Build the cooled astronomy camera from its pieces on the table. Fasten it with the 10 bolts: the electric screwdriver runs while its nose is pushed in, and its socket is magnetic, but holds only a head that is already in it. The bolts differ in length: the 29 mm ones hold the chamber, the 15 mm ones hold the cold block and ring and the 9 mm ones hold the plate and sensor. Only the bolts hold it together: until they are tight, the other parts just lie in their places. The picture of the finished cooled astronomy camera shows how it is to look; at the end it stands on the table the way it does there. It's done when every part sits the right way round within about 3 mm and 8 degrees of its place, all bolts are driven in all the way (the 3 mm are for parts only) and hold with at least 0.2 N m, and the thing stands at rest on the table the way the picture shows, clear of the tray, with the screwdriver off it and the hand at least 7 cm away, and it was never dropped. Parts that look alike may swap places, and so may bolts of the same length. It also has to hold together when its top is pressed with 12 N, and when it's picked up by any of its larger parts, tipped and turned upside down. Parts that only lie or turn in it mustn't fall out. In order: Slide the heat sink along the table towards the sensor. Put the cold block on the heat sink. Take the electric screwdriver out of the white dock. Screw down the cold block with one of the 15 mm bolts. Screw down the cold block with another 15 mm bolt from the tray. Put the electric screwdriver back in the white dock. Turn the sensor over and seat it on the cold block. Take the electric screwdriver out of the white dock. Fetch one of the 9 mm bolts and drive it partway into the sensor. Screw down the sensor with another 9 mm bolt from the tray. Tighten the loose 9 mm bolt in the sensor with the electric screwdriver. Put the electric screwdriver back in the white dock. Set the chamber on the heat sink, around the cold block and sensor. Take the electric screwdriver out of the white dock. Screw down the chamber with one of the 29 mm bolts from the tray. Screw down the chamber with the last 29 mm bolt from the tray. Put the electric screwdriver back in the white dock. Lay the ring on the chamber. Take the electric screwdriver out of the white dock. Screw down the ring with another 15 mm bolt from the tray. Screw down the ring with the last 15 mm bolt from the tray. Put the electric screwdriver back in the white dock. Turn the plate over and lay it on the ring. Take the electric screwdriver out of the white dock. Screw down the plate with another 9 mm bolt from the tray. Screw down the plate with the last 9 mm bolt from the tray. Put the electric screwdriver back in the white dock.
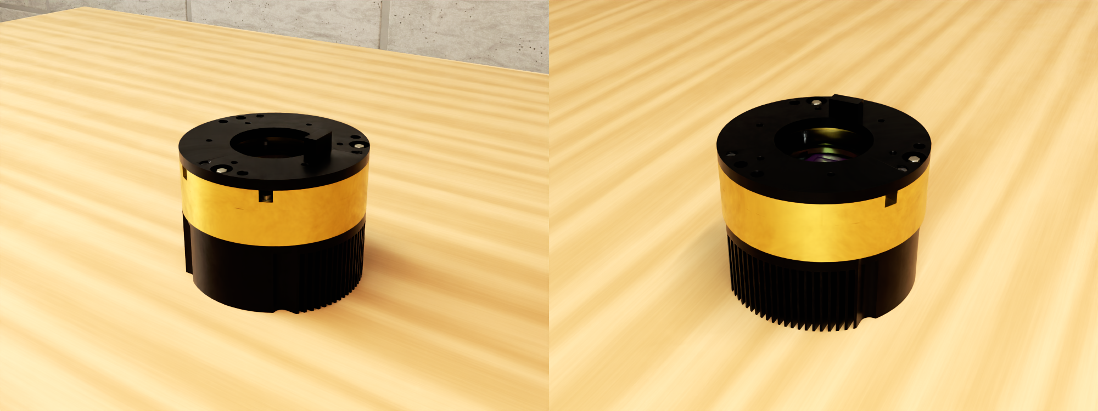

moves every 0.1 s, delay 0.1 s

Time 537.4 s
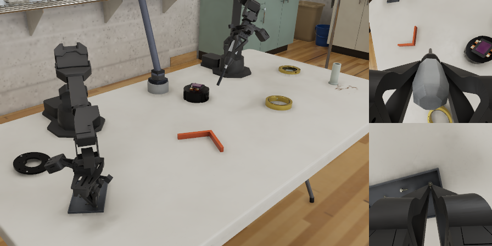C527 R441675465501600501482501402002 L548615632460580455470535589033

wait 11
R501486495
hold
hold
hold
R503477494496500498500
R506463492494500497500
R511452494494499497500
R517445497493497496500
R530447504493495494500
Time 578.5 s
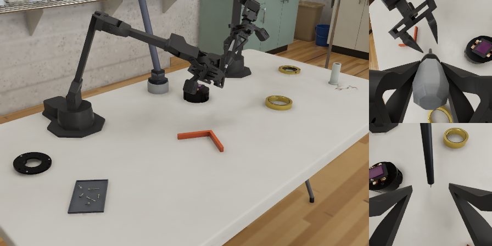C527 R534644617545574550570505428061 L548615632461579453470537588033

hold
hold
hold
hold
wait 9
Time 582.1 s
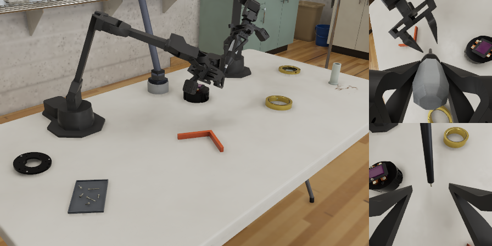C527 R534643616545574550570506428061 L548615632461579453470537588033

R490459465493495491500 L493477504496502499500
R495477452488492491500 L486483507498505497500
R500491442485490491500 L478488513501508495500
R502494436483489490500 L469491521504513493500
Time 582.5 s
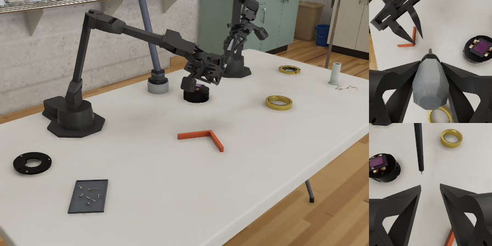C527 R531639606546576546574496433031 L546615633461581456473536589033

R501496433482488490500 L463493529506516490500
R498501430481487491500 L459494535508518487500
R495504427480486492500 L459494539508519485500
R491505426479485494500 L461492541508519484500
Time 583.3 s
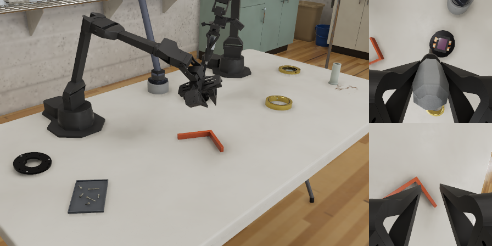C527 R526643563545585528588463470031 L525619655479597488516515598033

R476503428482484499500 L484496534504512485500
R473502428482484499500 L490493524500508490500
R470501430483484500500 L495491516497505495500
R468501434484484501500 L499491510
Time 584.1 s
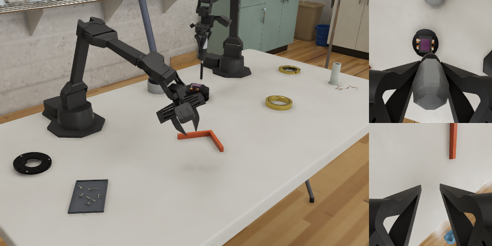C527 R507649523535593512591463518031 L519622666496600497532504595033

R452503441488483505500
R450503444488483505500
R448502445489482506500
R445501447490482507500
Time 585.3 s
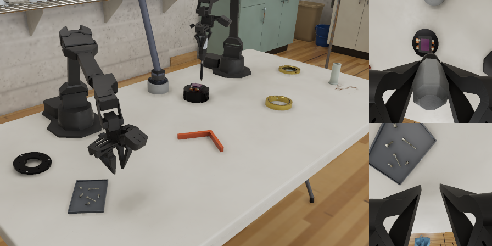C527 R455657480508600501565494576031 L519622666496600497532504595033

R450509481499488506500
R462514487499491504500
R474516492499494503500
R485516495
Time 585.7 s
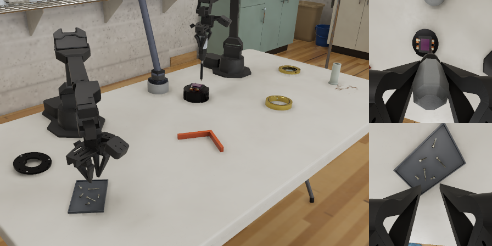C527 R441661475502600502554498584031 L519622666496600497532504595033

R492512497
hold
hold
hold
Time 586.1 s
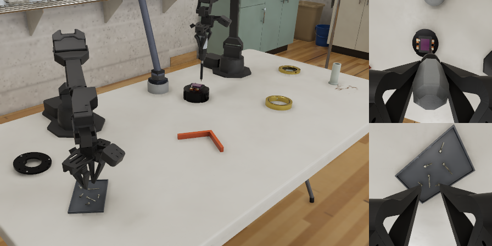C527 R438665474501600502553498585031 L519622666496600497532504595033

hold
hold
hold
hold
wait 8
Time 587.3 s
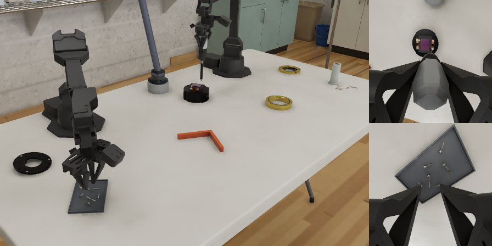C527 R438665474501600502553498585031 L519622666496600497532504595033

hold
hold
hold
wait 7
L501483502
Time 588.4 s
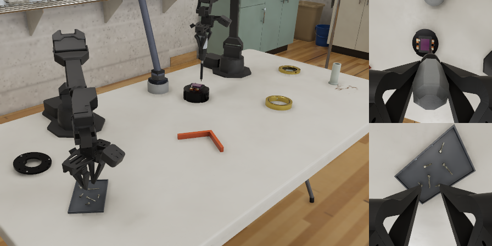C527 R438665474501600502553498585031 L519622666496600497532504595033

L502484502
L503486501
L503487501
L504488500
L504488501
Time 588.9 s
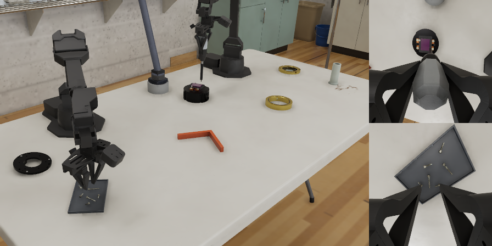C527 R438665474501600502553498585031 L520622666496600497532504595033

L503489501
L503489501
L503488501
hold
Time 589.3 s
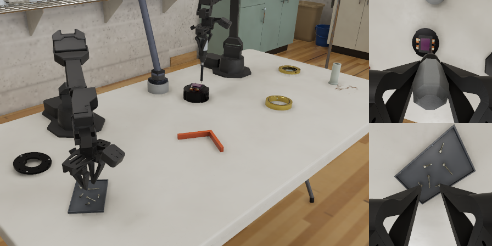C527 R438665474501600502553498585031 L520624666496600497532504595033

hold
hold
hold
hold
hold
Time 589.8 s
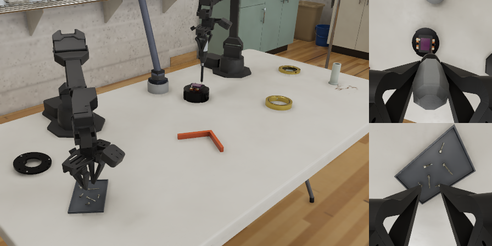C527 R438666474501600502553498585031 L520624665496600497532504595033

hold
hold
hold
hold
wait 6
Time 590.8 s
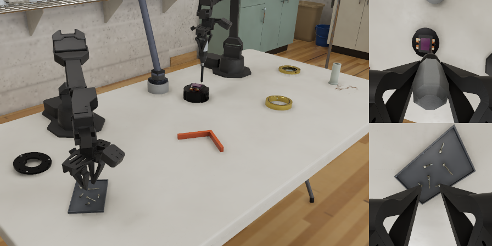C527 R438666474501600502553498585031 L520624665496600497532504595033

hold
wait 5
L501485502
L500486503
L499486503
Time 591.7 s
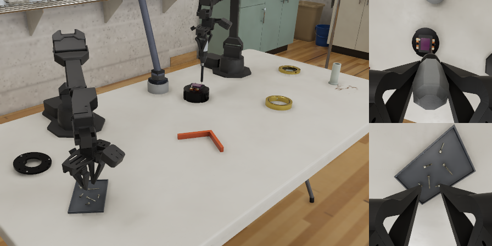C527 R438666474501600502553498585031 L520624665496600497532504595033

L499486503
hold
hold
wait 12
L500484503
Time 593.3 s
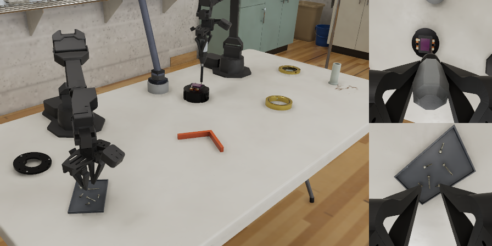C527 R438666474501600502553498585031 L520625666496600497532504595033

hold
hold
hold
hold
hold
hold
hold
hold
hold
hold
hold
hold
hold
hold
hold
hold
L501484503
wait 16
L501484502
hold
L500485502
L500486502
L500487502
hold
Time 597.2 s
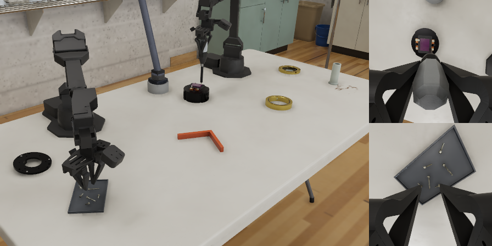C527 R438666474500600502553498585031 L520625666496600497532504595033

hold
hold
L500485503
hold
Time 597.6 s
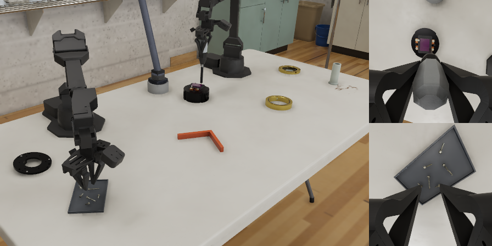C527 R438666474500600502553498585031 L520626666496600497532504595033

hold
L500484502
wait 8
L500485502
L500486502
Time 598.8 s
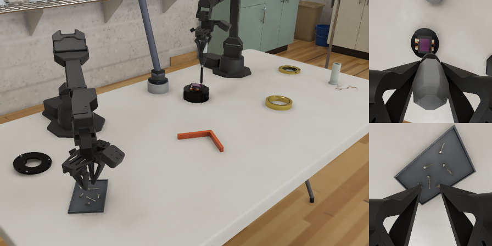C527 R438666474500600502553498585031 L520626666496600497532504595033

L500488502
L500489502
L500490502
L500491502
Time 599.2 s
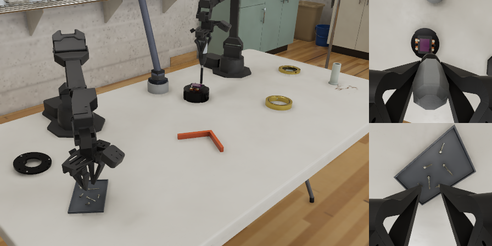C527 R438666474500600502553498585031 L520627666496600496532505595033

L500492502
hold
L500492502
L500493502
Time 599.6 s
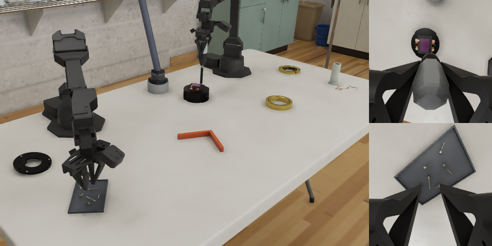C527 R438666474500600502553498585031 L520627666496600496531506595033

hold
hold
L500493502
hold
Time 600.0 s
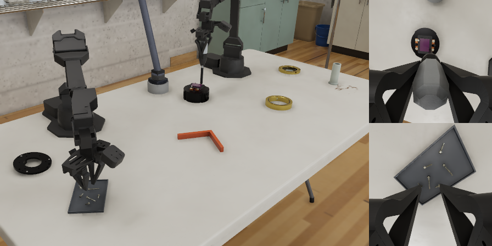C527 R438666474500600502553498585031 L520627666496600495531506595033

hold
L499493502
hold
L499494502
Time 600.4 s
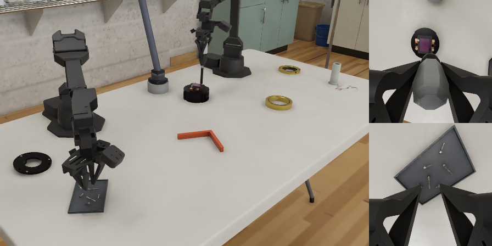C527 R438666474500600502553498585031 L520627666496600495531506595033

hold
hold
hold
hold
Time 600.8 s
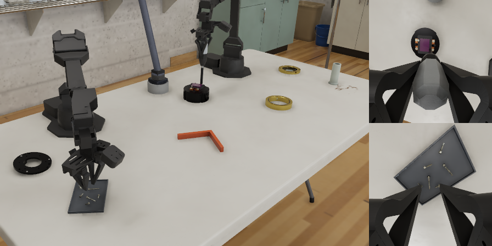C527 R438666474500600502553498585031 L520628667495600495531506595033

L499494501
hold
hold
hold
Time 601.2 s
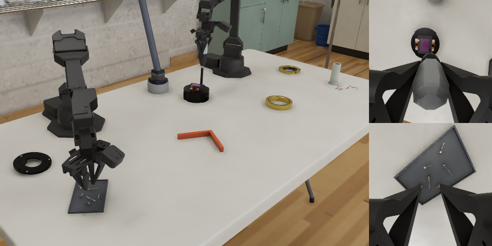C527 R438666474500600502553498585031 L520628667495600495531506595033

L499495501
hold
hold
L499495501
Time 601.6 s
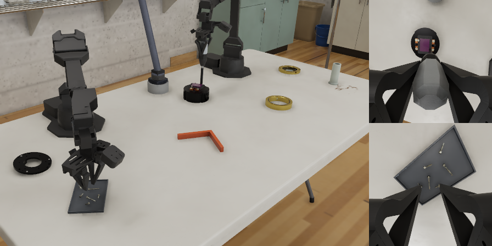C527 R438666474500600502553498585031 L520628667495600495531506595033

hold
hold
hold
hold
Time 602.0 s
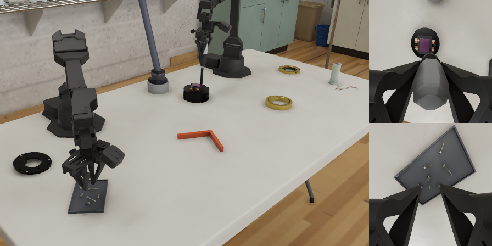C527 R438666474500600502553498585031 L520628667495600495531506595033

L499495501
hold
hold
hold
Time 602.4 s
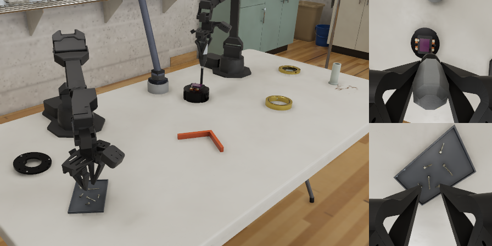C527 R438666474500600502553498585031 L520628667495600495531506595033

hold
hold
L499495501
hold
